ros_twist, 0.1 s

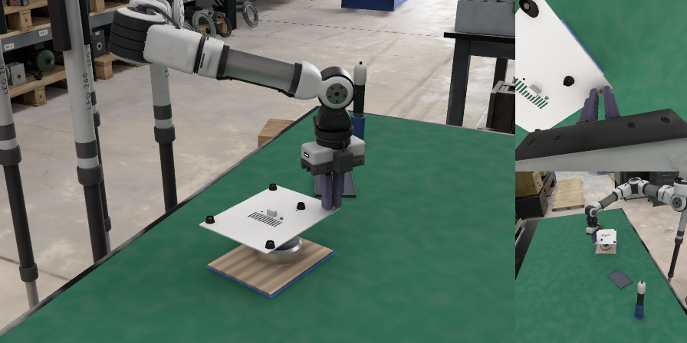R 750 -183 115, 1 0 -100, 59 81 1, 12. Base. Camera 1153 -1236 670, -43 81 -40, 88 47 -1

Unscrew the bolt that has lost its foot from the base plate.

twist: {linear: {x: 0.004, y: 0.008, z: 0.000}, angular: {x: 0.02, y: 0.10, z: -1.94}}
gripper: {position: 0.012}
cmd_vel: {linear: {x: 0.000, y: 0.000}, angular: {z: 0.00}}
